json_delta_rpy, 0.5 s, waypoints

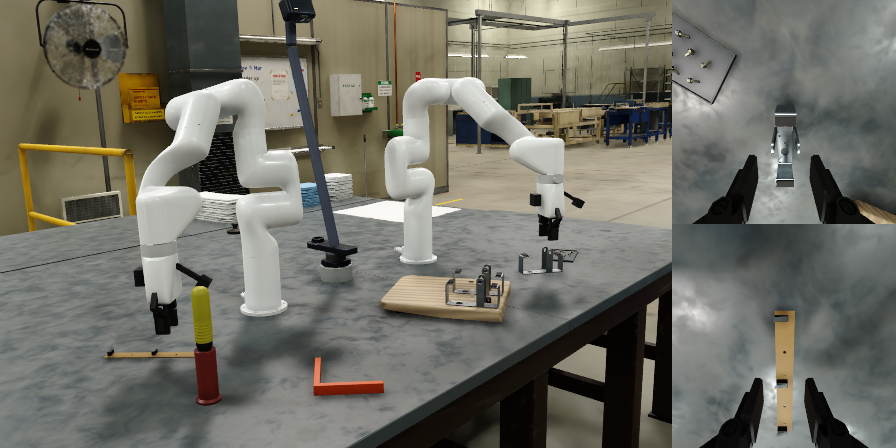R 152 -665 85, 0 0 -100, 67 -74 0, 42. L 462 463 128, 0 0 -100, 79 -61 0, 52. Camera 1361 -1286 538, -71 68 -19, 69 72 -4

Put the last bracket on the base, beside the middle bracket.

{"right": {"position": {"x": -0.1, "y": 0.0, "z": 0.0}}, "left": {"position": {"x": -1.3, "y": -3.3, "z": -56.1}}}
